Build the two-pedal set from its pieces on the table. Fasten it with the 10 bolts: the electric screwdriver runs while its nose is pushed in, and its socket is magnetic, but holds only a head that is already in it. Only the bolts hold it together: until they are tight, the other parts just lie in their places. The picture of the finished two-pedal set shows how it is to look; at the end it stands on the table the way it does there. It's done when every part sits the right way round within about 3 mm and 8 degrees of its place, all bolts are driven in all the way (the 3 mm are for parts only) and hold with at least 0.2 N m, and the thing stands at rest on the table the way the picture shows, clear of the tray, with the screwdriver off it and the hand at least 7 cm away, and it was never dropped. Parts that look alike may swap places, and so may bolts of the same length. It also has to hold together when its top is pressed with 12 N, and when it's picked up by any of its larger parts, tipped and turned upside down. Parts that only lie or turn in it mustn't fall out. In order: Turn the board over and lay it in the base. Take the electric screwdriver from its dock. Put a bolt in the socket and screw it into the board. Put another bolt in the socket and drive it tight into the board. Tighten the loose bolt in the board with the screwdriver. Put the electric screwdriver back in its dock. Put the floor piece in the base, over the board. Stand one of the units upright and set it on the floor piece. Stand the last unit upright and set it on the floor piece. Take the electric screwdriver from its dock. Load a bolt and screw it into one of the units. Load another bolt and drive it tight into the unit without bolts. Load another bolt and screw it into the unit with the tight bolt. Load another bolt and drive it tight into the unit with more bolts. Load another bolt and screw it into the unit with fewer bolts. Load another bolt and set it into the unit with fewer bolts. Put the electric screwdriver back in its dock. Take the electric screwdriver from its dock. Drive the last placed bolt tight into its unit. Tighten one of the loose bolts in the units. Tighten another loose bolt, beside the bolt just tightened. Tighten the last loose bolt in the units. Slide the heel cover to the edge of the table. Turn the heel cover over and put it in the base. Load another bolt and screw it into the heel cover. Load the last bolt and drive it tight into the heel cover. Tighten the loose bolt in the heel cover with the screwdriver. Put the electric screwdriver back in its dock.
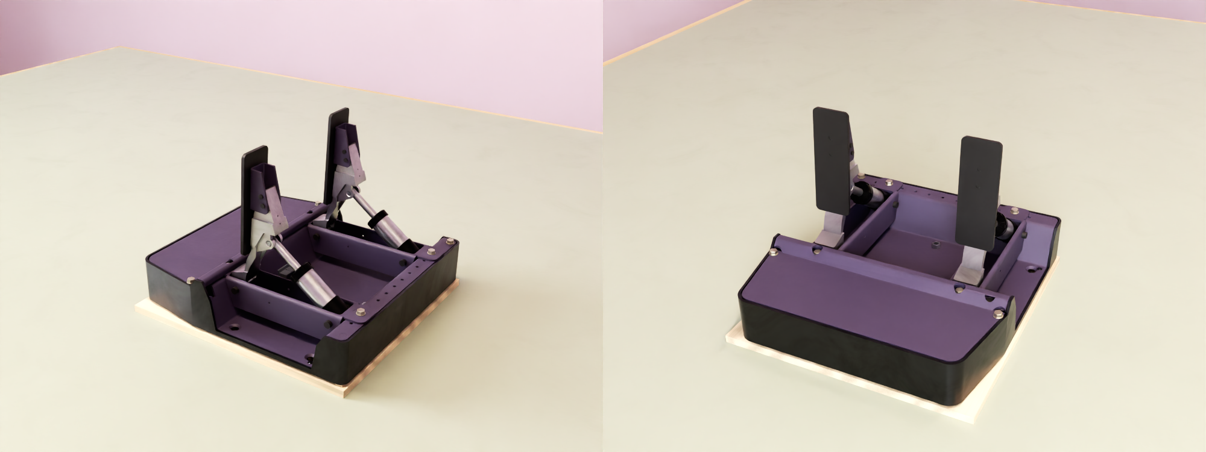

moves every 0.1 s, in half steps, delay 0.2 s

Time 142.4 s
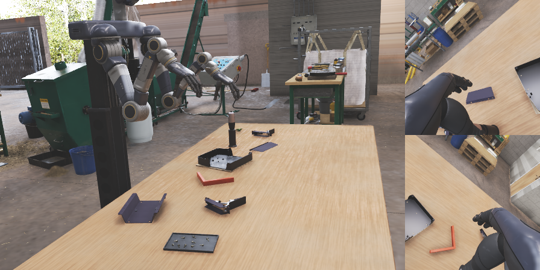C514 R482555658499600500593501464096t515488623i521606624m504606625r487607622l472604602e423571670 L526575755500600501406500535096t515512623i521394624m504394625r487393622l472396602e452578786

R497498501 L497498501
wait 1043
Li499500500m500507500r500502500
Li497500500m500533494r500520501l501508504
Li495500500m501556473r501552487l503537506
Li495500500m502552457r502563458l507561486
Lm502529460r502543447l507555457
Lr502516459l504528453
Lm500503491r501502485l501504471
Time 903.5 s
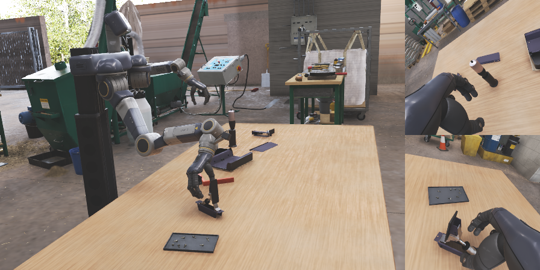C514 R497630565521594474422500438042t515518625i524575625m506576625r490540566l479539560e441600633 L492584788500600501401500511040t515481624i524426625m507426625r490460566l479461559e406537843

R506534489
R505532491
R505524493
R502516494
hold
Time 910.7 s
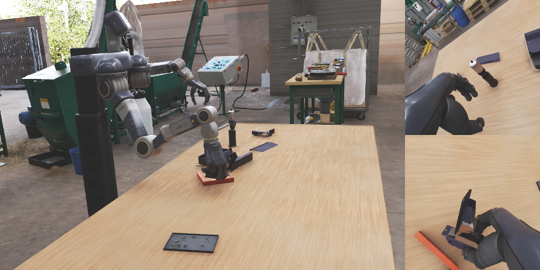C514 R508629617482587545539549422021t516529624i524566625m507565625r490543556l478542551e438604637 L492584788500600501401499511040t515481624i524426625m507426625r490460566l479461559e406537843

R508496556513454492500
R508496558512454489500m499491496
R506496557512456489500
R506494557511456487500
R506492555511454487500
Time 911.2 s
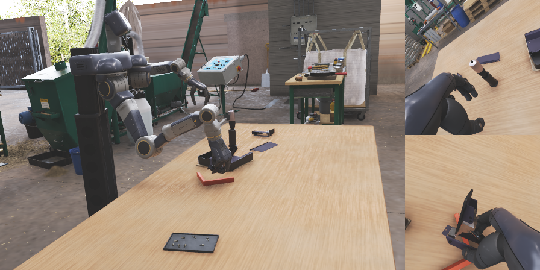C514 R510628634467583544573552456021t516529624i524566625m506565625r490543556l478542551e439604640 L492584788500600501401499511040t515481624i524426625m507426625r490460566l479461559e406537843

R508492556511454487500
R508494556511456487500e504498499
R508494558511456487500
R508494556511456487500
R508494558512456485500
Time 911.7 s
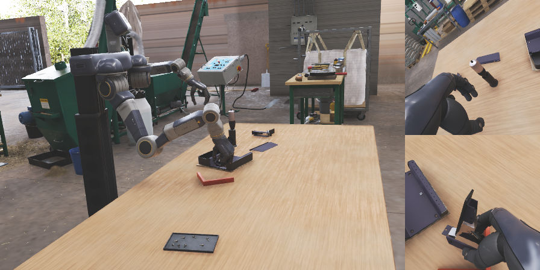C514 R512627650459584536589545496021t516529624i524566625m506565625r490543556l478542551e440605641 L492584788500600501401499511040t515481624i524426625m507426625r490460566l479461559e406538843

R504494554510456484500
R504494554510456482500
R506492555511458481500
R504492556512458479500
R504494556510458478500
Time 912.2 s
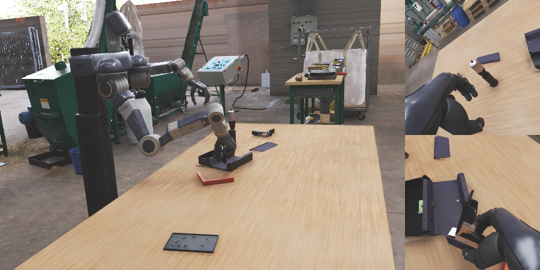C514 R513626663458587527588532534021t515529624i524566625m506565625r490543556l478542551e441604643 L492584788500600501401499511040t515481624i524426625m507426625r490460566l479461559e406537843

R504494556510460478500
R504492554510460476500
R503494552510460478500
R503502541508468482500
R503514528507478486500
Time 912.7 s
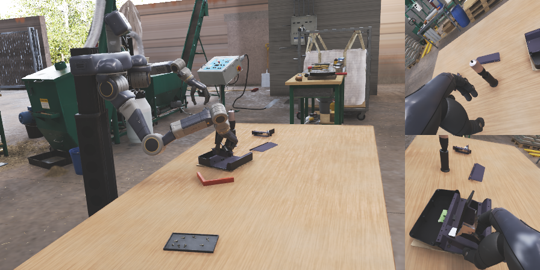C514 R515624680468593520570508571021t515529624i524566625m506565625r490543556l478542551e444604647 L492584788500600501401499511040t515481624i524426625m507426625r490460566l479461559e406537843

R499530515505488493500
R498540506503494497500
R497536501
R500524500
R498510499
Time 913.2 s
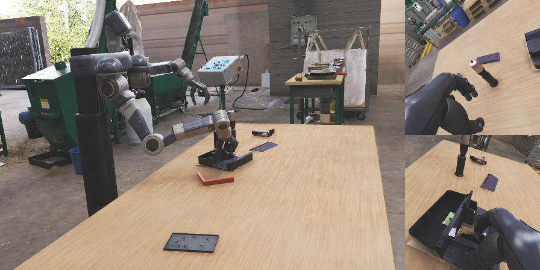C514 R516632685472594520561501579021t515529624i524565625m506565625r490543556l478542551e443605648 L492584788500600500401499511040t515481624i524426625m507426625r490460566l479461559e406537843

R498502499
hold
hold
hold
hold
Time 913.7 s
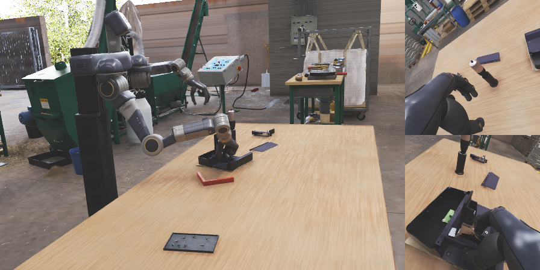C514 R516634685473594520561501579021t515529624i524565625m506565625r490543556l478542551e442605649 L492584788500600500401499511040t515481624i524426625m507426625r490460566l479461559e406537843

hold
hold
hold
Rm500491497
hold
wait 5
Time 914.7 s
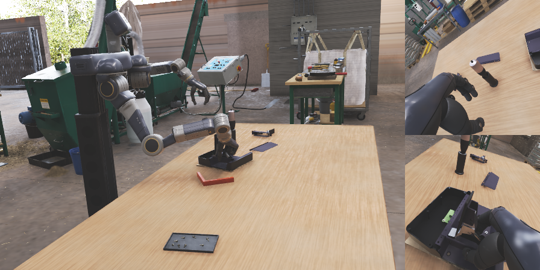C514 R516634685473594520561501579021t515529624i524565625m507565625r490543556l478542551e442605649 L492584788500600500401499511040t515481624i524426625m507426625r490460566l479461559e406537843

hold
hold
hold
hold
hold
hold
Rt501515496
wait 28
Rm499491496
hold
hold
hold
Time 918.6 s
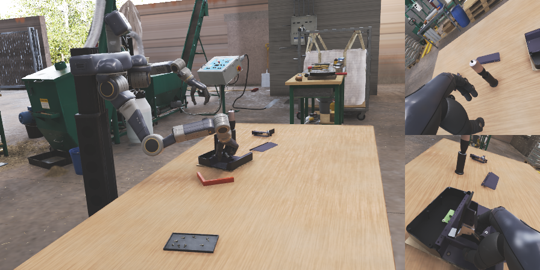C514 R516634685473594520561501579021t515528624i524565625m506565625r490543556l478542551e442605649 L492584788500600500401499511040t515481624i524426625m507426625r490460566l479461559e406537843

hold
hold
hold
hold
hold
hold
hold
hold
Rm500492497
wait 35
Rt502516496
hold
Ri499492497
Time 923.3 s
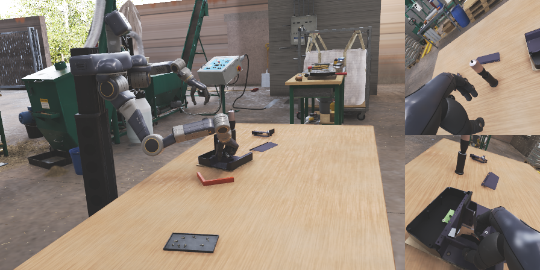C514 R516634685473594520561501579021t515528624i524565625m506565625r490543556l478542551e442605649 L492584788500600500401499511040t515481624i524426625m507426625r490460566l479461559e406537843

hold
hold
hold
hold
hold
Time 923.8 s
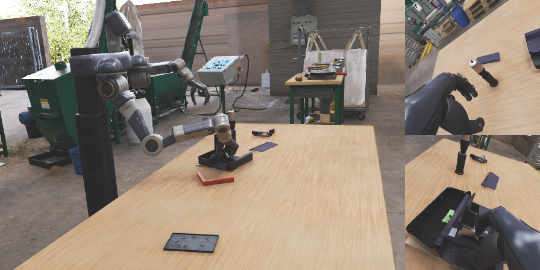C514 R516634685473594520561501579021t515528625i523565625m506564625r490543556l478542551e442605649 L492584788500600500401499511040t515481624i524426625m507426625r490460566l479461559e406537843

Rt501517495
hold
hold
hold
hold
